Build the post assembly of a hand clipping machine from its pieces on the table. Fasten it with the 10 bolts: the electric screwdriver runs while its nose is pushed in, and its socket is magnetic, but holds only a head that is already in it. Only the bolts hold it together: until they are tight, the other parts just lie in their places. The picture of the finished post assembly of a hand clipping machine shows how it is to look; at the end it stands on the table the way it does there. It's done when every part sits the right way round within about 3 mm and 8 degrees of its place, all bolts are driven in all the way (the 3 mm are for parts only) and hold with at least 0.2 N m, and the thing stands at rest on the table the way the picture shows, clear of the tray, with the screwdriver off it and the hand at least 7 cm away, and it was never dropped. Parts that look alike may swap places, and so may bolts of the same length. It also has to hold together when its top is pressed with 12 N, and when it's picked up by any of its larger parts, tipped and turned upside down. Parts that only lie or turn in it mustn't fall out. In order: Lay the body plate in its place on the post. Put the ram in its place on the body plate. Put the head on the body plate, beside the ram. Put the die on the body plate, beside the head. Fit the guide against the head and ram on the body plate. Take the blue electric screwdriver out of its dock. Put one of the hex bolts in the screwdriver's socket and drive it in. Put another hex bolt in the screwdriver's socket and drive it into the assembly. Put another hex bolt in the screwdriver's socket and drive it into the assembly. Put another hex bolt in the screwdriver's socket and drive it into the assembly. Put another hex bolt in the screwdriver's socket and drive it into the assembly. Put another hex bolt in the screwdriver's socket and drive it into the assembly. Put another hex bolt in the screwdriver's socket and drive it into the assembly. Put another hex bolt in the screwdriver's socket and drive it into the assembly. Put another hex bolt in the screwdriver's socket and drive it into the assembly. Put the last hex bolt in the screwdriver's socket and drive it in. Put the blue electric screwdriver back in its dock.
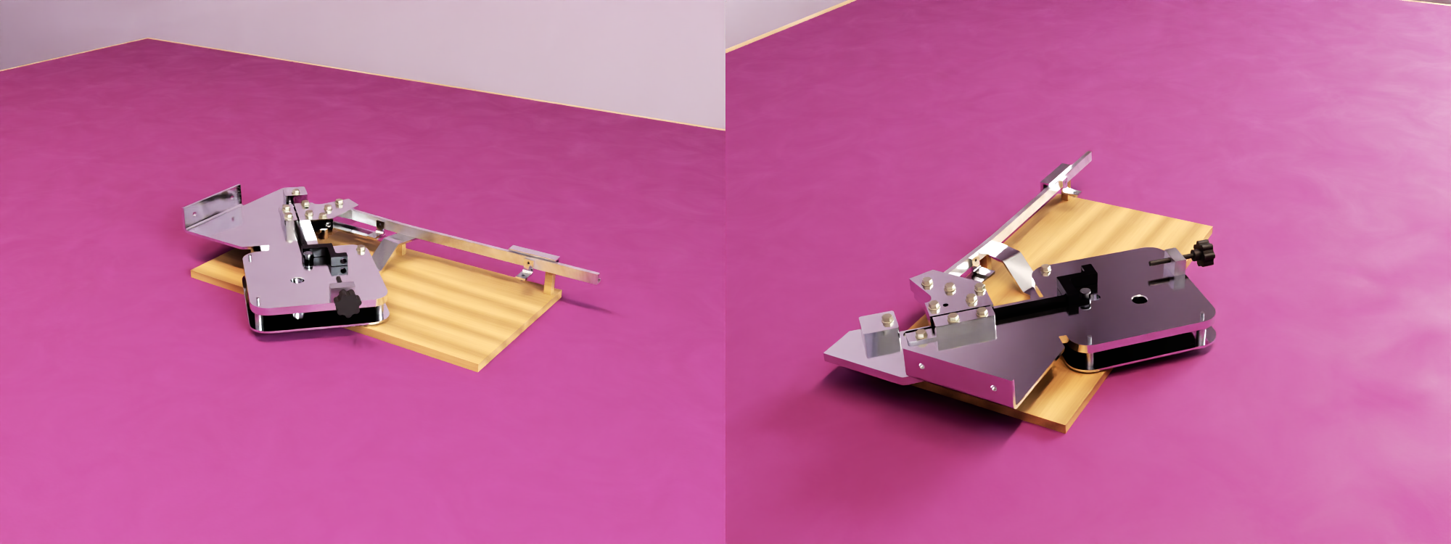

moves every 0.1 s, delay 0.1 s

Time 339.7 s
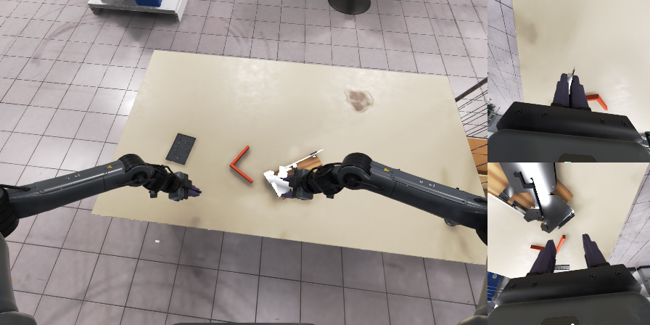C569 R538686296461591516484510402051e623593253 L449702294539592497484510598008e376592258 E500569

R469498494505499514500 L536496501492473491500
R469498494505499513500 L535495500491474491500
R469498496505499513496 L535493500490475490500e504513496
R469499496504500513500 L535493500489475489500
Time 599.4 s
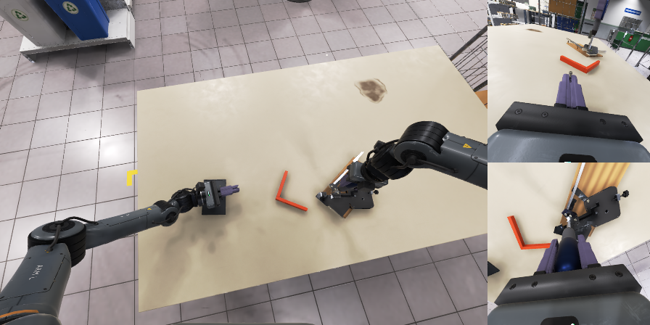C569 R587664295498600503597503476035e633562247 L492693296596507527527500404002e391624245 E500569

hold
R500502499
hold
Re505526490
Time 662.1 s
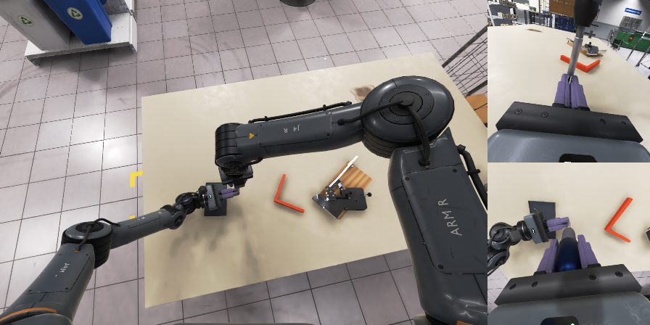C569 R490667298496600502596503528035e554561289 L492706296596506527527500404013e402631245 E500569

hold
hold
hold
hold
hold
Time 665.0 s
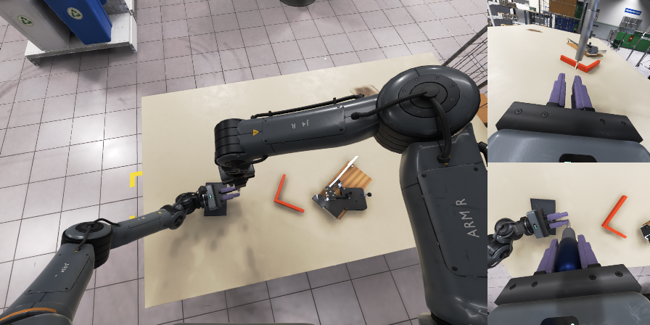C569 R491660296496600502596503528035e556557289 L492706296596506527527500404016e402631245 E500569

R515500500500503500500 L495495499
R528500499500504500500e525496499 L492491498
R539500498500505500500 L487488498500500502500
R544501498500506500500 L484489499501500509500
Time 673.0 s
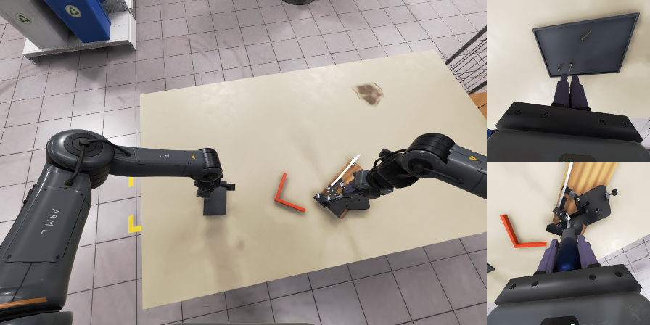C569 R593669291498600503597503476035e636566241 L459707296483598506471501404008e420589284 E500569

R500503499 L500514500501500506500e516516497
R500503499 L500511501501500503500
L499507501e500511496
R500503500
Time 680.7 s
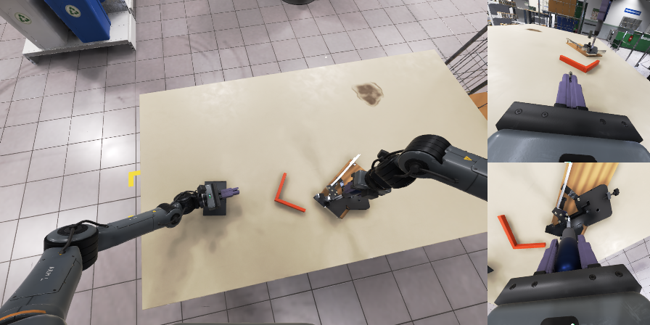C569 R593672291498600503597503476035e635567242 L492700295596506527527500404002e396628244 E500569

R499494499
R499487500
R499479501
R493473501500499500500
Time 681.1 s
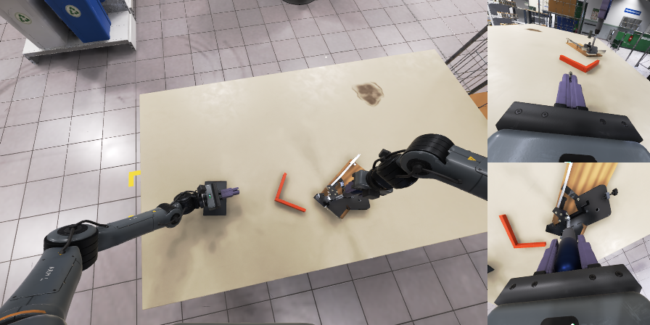C569 R593669291498600504597503476035e636566241 L492700295596506527527500404002e396628244 E500569

R482472500500497500500
R468479500500495500500
R457489501500494500500
R452495502500493500500e479494536
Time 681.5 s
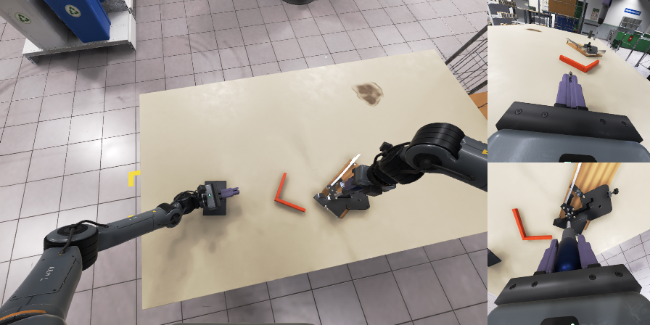C569 R585658291498600504598503480035e635563243 L492700295596506527527500404002e396628244 E500569

R451496502500492500500
R451495504500492500500
R451495506500493501500e468496537
R451495505500493501500 Le498501502
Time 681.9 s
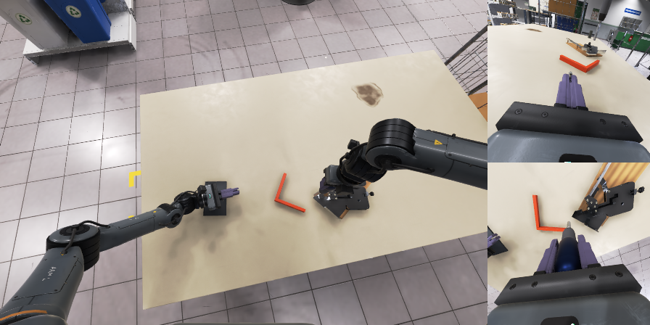C569 R563657292498600504600503491035e624562259 L492701295596506527527500404002e397629243 E500569

R452497504500493500500e464498532
R453497501500493500500 Le495503502
R452493501500493500500
R452495502500493500500e456491526
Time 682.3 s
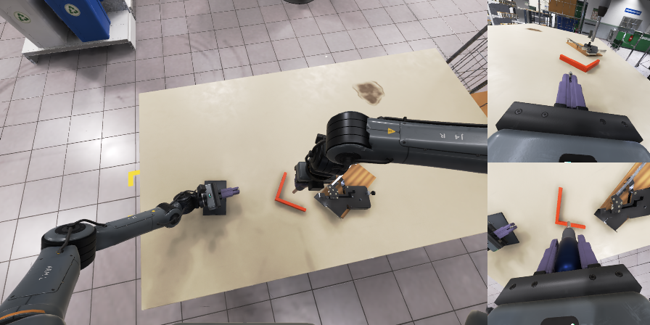C569 R542654293497600503600503502035e608559274 L492699295596507527527500404002e395627244 E500569

R452498503500493500500e454490523
R451496504500493501500
R450495505500493501500
R451495505500492500500
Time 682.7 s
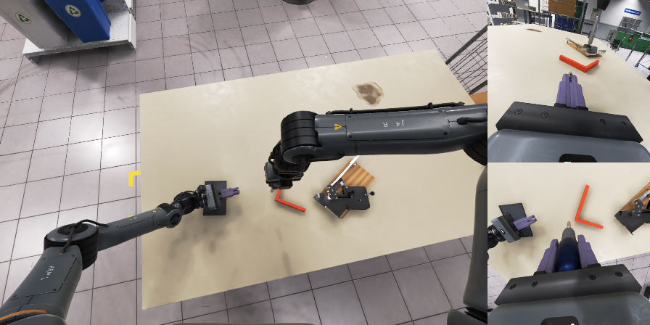C569 R520653294496600503599503513035e588557284 L492700295596506527527500404002e396628244 E500569

R451494505500492500500e452496510
R453495503500493500500
R456497502501494500500e456495503
R470504501501496500500e467493501
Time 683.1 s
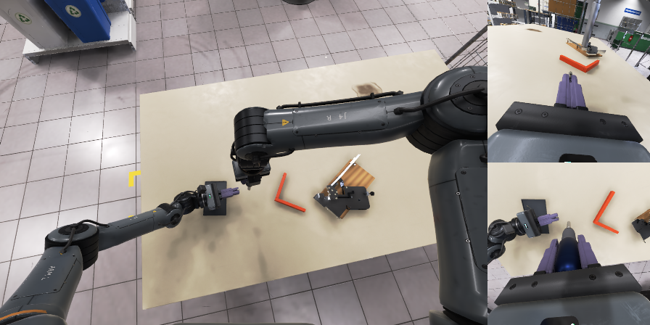C569 R498652296496600502597503524035e567556289 L492701295596506527527500404002e396628244 E500569

R488509501e484496500
R500508502
R502504501
hold
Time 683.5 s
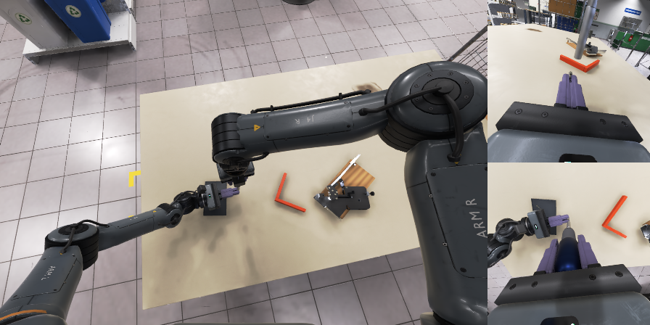C569 R490655296497600502596503527035e558555289 L492700295596506527527500404002e396628244 E500569

hold
hold
hold
hold
hold
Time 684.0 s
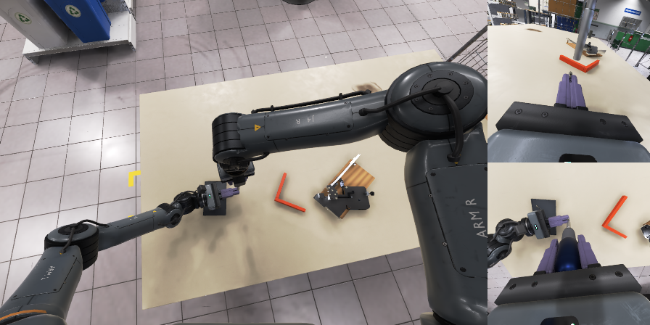C569 R490655296496600503596503527035e558555289 L492700295596506527527500404002e396628244 E500569

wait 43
R500502501
R500506502
R500509503
R499509502
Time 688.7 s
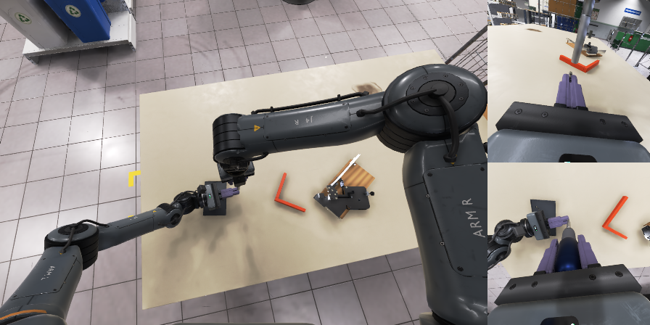C569 R490657297496600503596503527035e558556289 L492700295596506527527500404002e396628244 E500569

R500508501
R500506500
R500504500
R500503500
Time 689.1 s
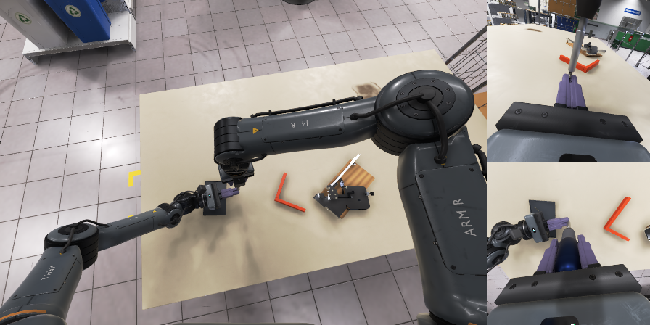C569 R490660297496600503596503527035e557559289 L492700295596506527527500404002e396628244 E500569

R499502500
R499501499
R499501499
R501501498
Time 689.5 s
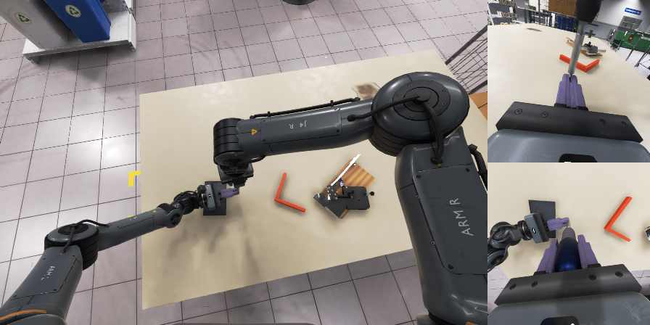C569 R490661297496600503596503527035e556559289 L492701295596507527527500404002e396628244 E500569

R502501499
R503501500
R502501502499505500500
R501501503499515500500
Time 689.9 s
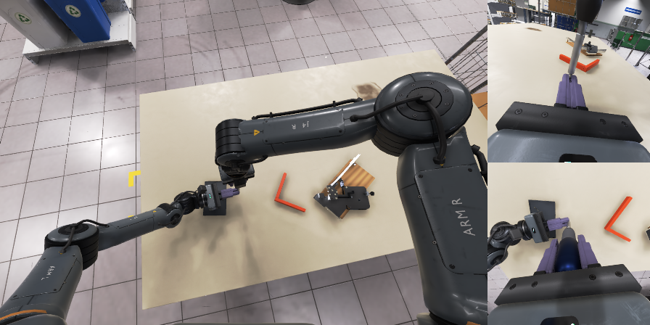C569 R491661297496600503596504526035e557560289 L492701295596507526527500404002e396628244 E500569

R500501503500524499500
R499502501500529499500e497507500
R497501500500531500500 L500499499500500499490e501501499
R498501498500532500500
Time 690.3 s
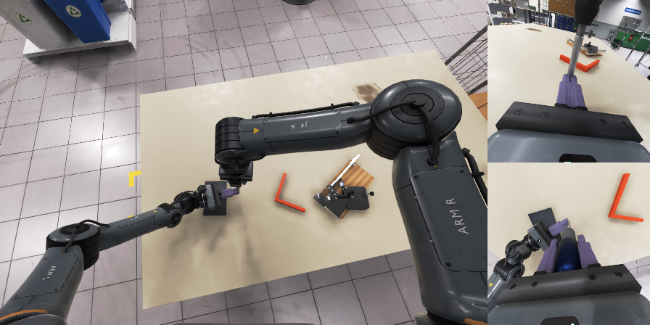C569 R491663298497600504599503490035e558563289 L492701295596507527527500404001e397629244 E500569

R499500496500532500500
R501499497500532501500e505506500 L500499501500500500507
R502500499499530501500e504501500 Le500501500
R502501501499527501500e500496500
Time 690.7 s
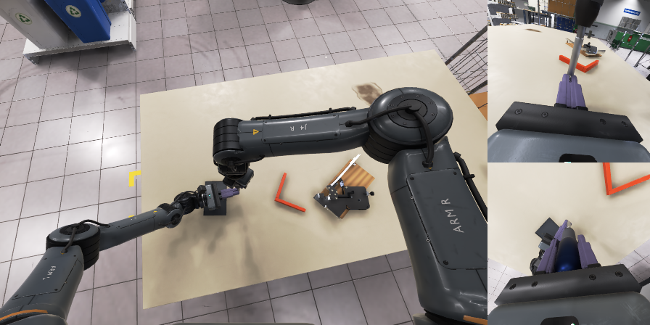C569 R492663297499600506580504440035e559566289 L492701295596506526526500403001e397629244 E500569

R500501502499523500500 L500500501500500500490e499501500
R499500504499519500500e498501500
R498502503499513500500 L500500500500499500507e496503501
R497500501
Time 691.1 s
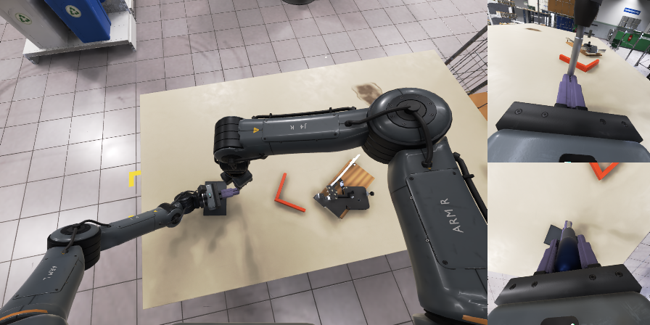C569 R493663298501600505561503421035e558567289 L492701295596507526526500404001e397629244 E500569

R497502499500494501500 L500499499500500499500
R498501497501480501500e497493500
R499502497500469501500 Le501500500
R502502498500462501500e499490500
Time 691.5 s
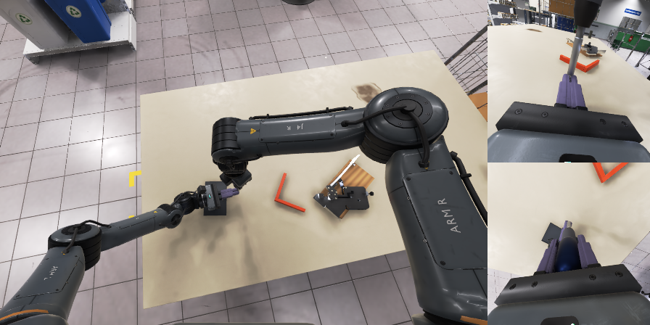C569 R492664298501600505573503432035e557568289 L491702295596506527527500404001e397630244 E500569

R502502499499460501500 Le496503501
R502500501499460500500
R501503501499461500500
R499501501500464500500
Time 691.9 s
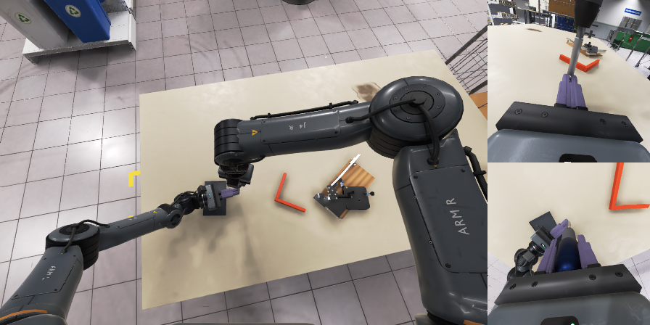C569 R491663298498600504599503485035e557562289 L492700295596506527527500404002e396628244 E500569

R499502501500471500500
R499502500500478500500
R500502500500486501500
R501502500500494501500
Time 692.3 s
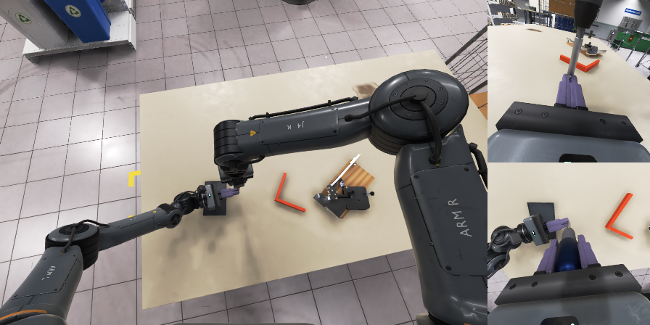C569 R490663297497600502597503525035e555558289 L492701295596506527527500404002e396628244 E500569

hold
R500500500
hold
hold
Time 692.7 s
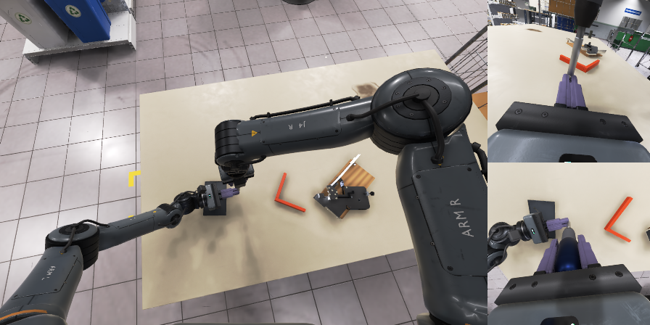C569 R490662297496600502596503528035e555558289 L492701295596506527527500404002e396628244 E500569

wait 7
L501500500500500500515
hold
L500499500
hold
hold
hold
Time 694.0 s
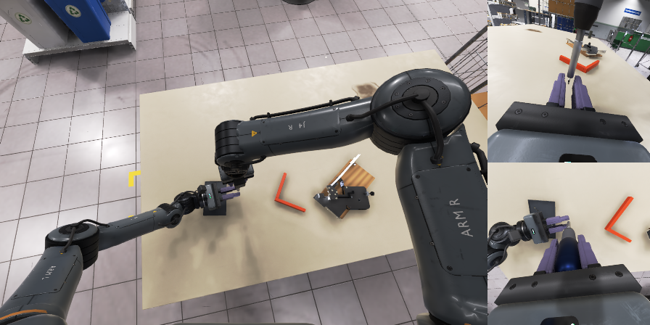C569 R490663297496600502596503528035e556558289 L492700295596506527527500404017e396628244 E500569

hold
hold
hold
hold
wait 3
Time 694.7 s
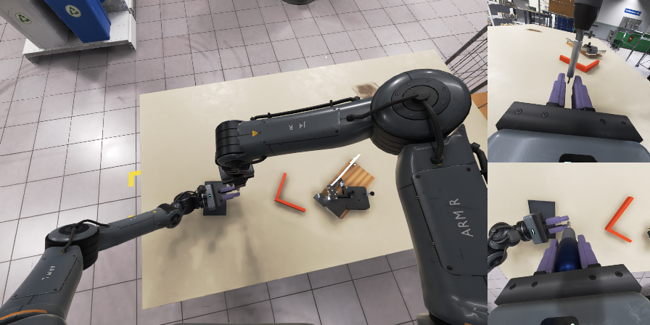C569 R490663297496600502596503527035e556558289 L492700295596506527527500404017e396628244 E500569

R500498500
R500495500
R500491501
R501486501
R502484500
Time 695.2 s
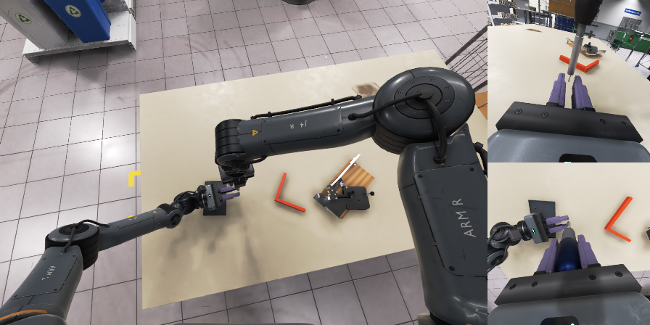C569 R490661297496600502596503527035e556557289 L492700295596506527527500404017e396628244 E500569

R502486499
R502490498
R502494498
hold
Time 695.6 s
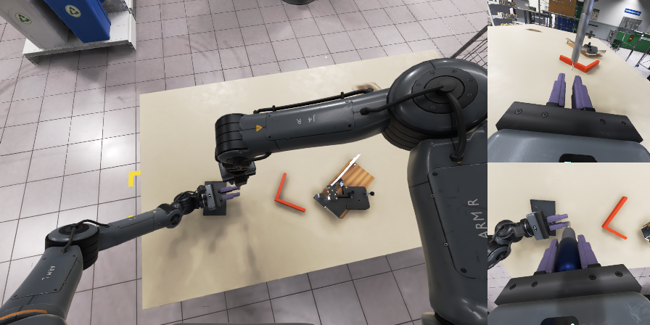C569 R491656297496600502596503527035e558554289 L492700295596506527527500404017e396628244 E500569

hold
hold
hold
hold
hold
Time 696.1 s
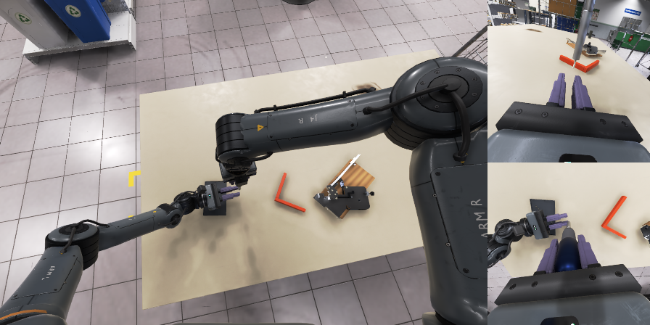C569 R492655297496600502596503527035e558553289 L492700295596506527527500404017e396628244 E500569

hold
hold
hold
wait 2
R501499500 L500499500
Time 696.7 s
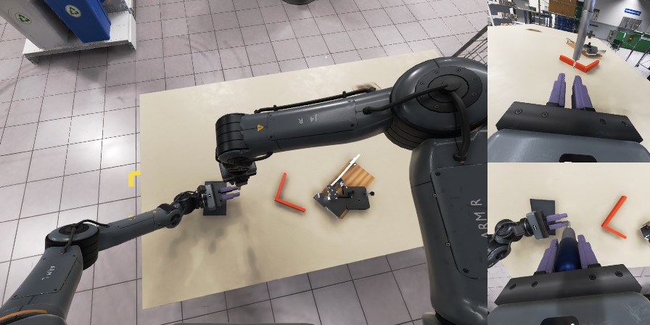C569 R492655297496600502596503527035e558553289 L492700295596506527527500404017e396628244 E500569

R506499499500501500500 L496496499
R513500499500502500500 L492492498499500500500
R524501499500504500500 L485488498494500502500
R534501499500506500500 L481485499486499505503
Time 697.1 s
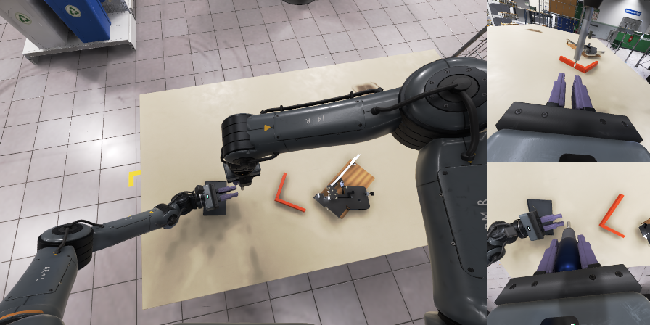C569 R496656296496600503597504525035e561553289 L489698294596507527527498404017e394627244 E500569

R542501499500507500500e537496495 L482493501476496509500
R547502499499508499500 L488503502468494511500
R550503497499508499500 L491508503465491512497
R550503496500507500500 L491508504466488513494
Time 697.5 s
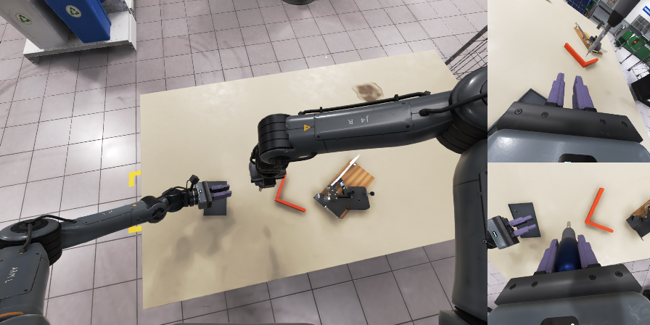C569 R515657296497600502599503514035e577553287 L483697295592531526536466413020e383616246 E500569

R547503496500507500500 L489508503467486514500
R547503496500508500500e540498482 L489507503467484515494
R546502496500508500500 L489507504469481515500
R547502496500508500500 L489507504471479516500
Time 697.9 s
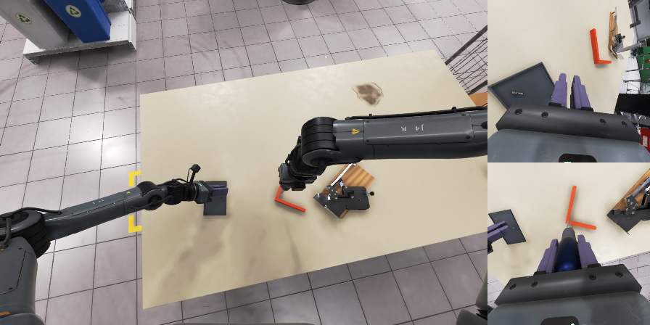C569 R536659294496600503600504503035e597553280 L478700298576561522563441450013e379610249 E500569

R545503495500508499500e540508474 L489507502473478516500
R544503495500508499500 L488506503475476517500
R545502495499507500500 L487505503477474517500
R548500497500507500500 L488504504479472518497
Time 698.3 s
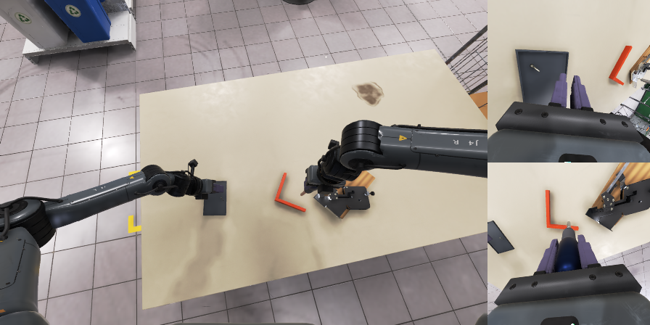C569 R556660292497600503600503491035e614555269 L473703300551585515586449500013e382607254 E500569

R549500497500508500500e537514460 L487506503480471519500
R548501497500508499500 L487506503483471519506
R542507498500507499500 L487506503486471519500
R531513499500505500500 L488505502489472519500
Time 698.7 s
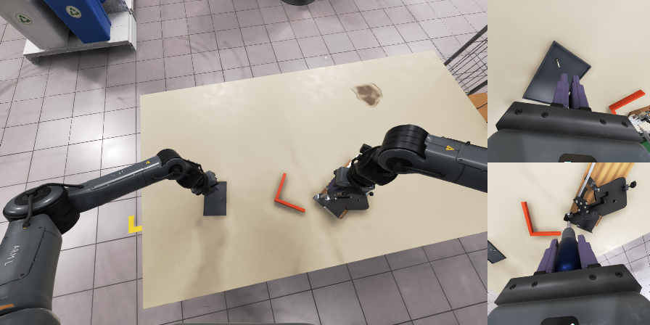C569 R577662291498600504598503479035e629561252 L466707301520598506585480549009e392608262 E500569

R517514500 L491502502493479515500
R505512501 L495501502496486510500
R499506501 L497501501498493505500
Re501505498
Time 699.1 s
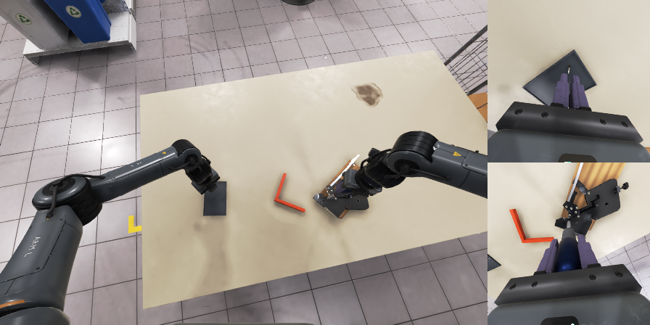C569 R584668291498600503597503476035e633564247 L462708302500600499569500572009e402610268 E500569

Le499500504
R500499500
hold
hold
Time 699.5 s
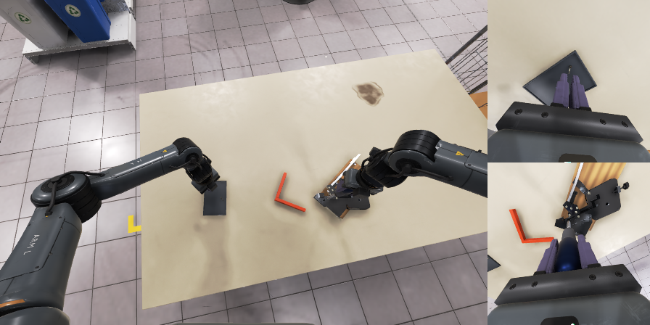C569 R584667291498600504597503476035e633564247 L462706302500600499569501572009e402608269 E500569

hold
hold
hold
hold
hold
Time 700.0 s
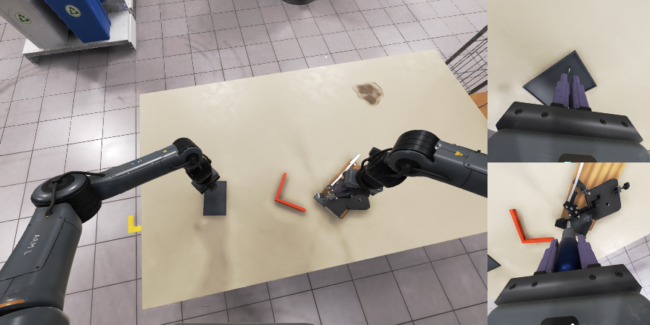C569 R584667291498600504597503476035e633564247 L462706302500600499569501572009e402608269 E500569

hold
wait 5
R500500501
hold
R500501500
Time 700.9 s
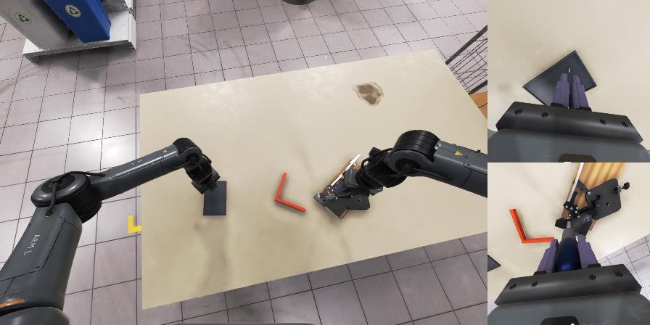C569 R584667291498600504597503476035e633564247 L462706302500600499569501572009e402608269 E500569

hold
R501501500
R501502501
R500502500
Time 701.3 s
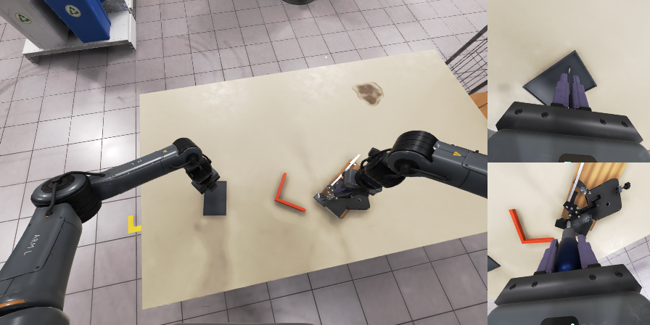C569 R584668291498600504597503476035e633564247 L462706302500600499569501572009e402608269 E500569

R500502500
hold
hold
hold
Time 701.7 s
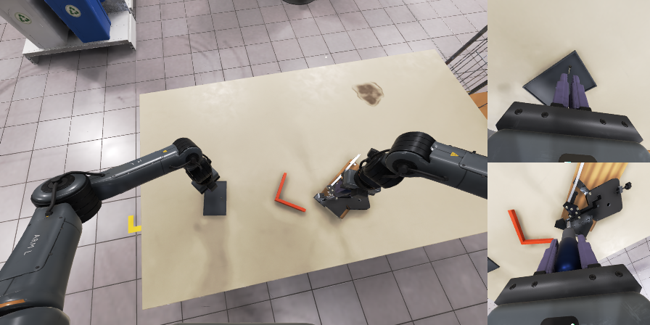C569 R584669291498600504597503476035e632564247 L462706302500600499569501572009e402608269 E500569

hold
hold
hold
hold
R500499500
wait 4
R500500500
R500502500
R500502500
R500501500
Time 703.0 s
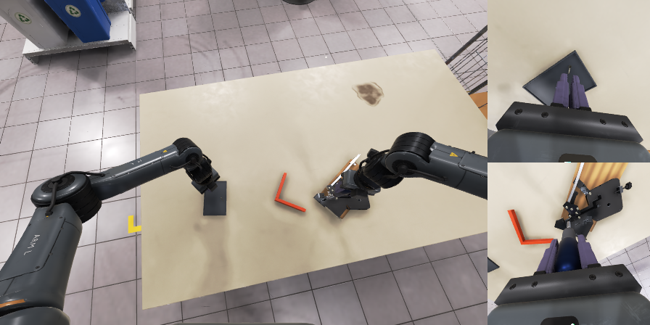C569 R584669291498600504597503476035e632565248 L462706302500600499569501572009e402608269 E500569

R500501500
R500500500
hold
hold
